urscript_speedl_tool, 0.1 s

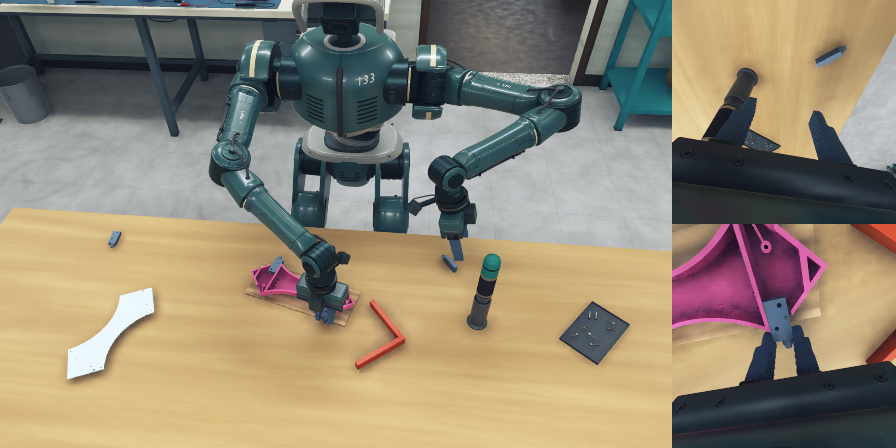R -67 1091 756, 0 100 0, 93 -1 -37, 21. L 251 951 851, 25 97 -7, 30 -1 95, 63. Base. Camera 1123, -3 72 70, 100 4 0

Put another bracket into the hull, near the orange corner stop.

speedl(in_tool([0.000, 0.000, 0.000, 0.00, 0.00, 0.00]), a=5) # right
rq_move(222) # right
speedl(in_tool([0.000, 0.000, 0.000, 0.00, 0.00, 0.00]), a=5) # left
rq_move(115) # left
set_base([0.000, 0.000, 0.00])
